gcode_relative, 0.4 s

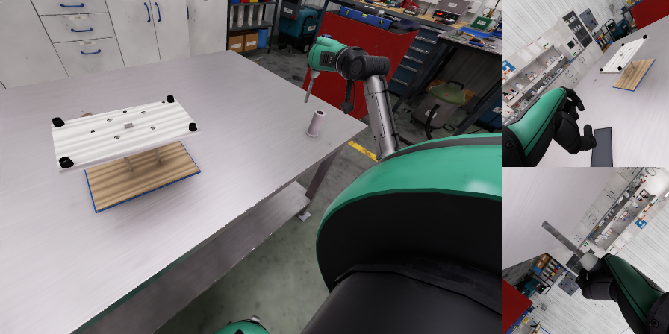R 488 -695 287, 48 -87 -10, 86 49 -16, 0, tips 35 64 103, 20 39 66, 6 37 66, -9 34 62, -22 32 59. L 453 272 253, 28 -20 -94, -77 54 -34, 17, tips 17 -24 106, 17 -70 108, 7 -43 74, -10 -40 66, -21 -39 60. Base. Head -42 39. Camera 137 -58 495, 46 -52 -72, -66 -74 11

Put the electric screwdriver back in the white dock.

T1 G91 G1 X-27.3 Y-75.2 Z-14.2 A-0.1 B-0.2 C-12.4 S0.0
T2 G91 G1 X0.0 Y0.0 Z0.0 A0.0 B0.0 C0.0 S17.4
